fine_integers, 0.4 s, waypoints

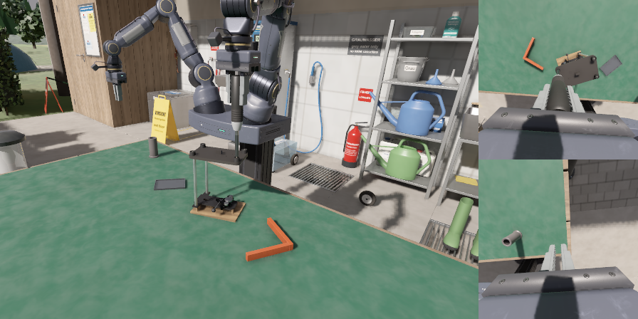R 396 -419 253, -1 0 -100, 0 -100 0, 11. L 487 423 370, -1 0 -100, 0 -100 0, 33. Base. Camera 1046 920 501, -70 -61 -37, -66 75 3
39632,-41942,25255,-31409,40,151,1076,48683,42290,37046,31404,37,-200,3254,0,0,0

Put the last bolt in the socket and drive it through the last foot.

39601,-41976,25255,-31411,40,151,1076,48620,42320,36208,31396,41,-185,14,3,-14,0
